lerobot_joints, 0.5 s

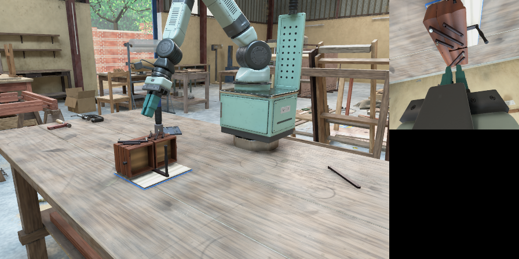R joints 32 33 23 125 53 -5 112, 483 -115 198, 48 1 -88, 3 100 3, 12. Camera 1030 668 389, -68 -69 -26, -71 70 -1
{"j1.pos": 32.1, "j2.pos": 33.0, "j3.pos": 23.1, "j4.pos": 124.8, "j5.pos": 53.1, "j6.pos": -5.3, "j7.pos": 111.9, "grip.pos": 13}

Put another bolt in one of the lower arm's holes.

{"j1.pos": 9.1, "j2.pos": 20.9, "j3.pos": -17.5, "j4.pos": 121.1, "j5.pos": 36.8, "j6.pos": 26.2, "j7.pos": 132.8, "grip.pos": 13}
